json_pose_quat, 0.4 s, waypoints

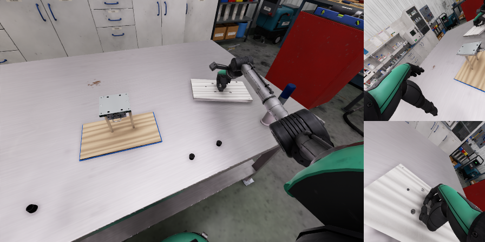R 648 -522 18, -2 1 -100, 93 -37 -2, 0, tips 18 38 106, 18 57 108, 7 45 63, -10 43 56, -22 42 51. L 559 268 252, 28 -19 -94, -77 54 -34, 96, tips 15 12 123, 21 -106 124, 4 -106 125, -13 -107 122, -28 -104 102. Base. Head -26 39. Camera 152 -38 490, 58 -34 -74, -43 -90 7
{"right": {"position": [0.648, -0.522, 0.018], "rotation": [0.008, -0.828, -0.560, 0.004], "gripper": 0.000, "thumb": [0.018, 0.038, 0.106], "index": [0.018, 0.057, 0.108], "middle": [0.007, 0.045, 0.063], "ring": [-0.010, 0.043, 0.056], "little": [-0.022, 0.042, 0.051]}, "left": {"position": [0.559, 0.268, 0.252], "rotation": [0.080, -0.455, 0.873, -0.153], "gripper": 0.096, "thumb": [0.015, 0.012, 0.123], "index": [0.021, -0.106, 0.124], "middle": [0.004, -0.106, 0.125], "ring": [-0.013, -0.107, 0.122], "little": [-0.028, -0.104, 0.102]}, "base": [0.000, 0.000, 0.000], "head": [-0.448, 0.682]}

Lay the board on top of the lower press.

{"right": {"position": [0.648, -0.522, 0.027], "rotation": [0.008, -0.828, -0.560, 0.003], "thumb": [0.020, 0.053, 0.096], "index": [0.022, 0.041, 0.097], "middle": [0.007, 0.045, 0.064], "ring": [-0.010, 0.043, 0.057], "little": [-0.021, 0.041, 0.052]}, "left": {"position": [0.559, 0.269, 0.252], "rotation": [0.081, -0.455, 0.873, -0.153]}}
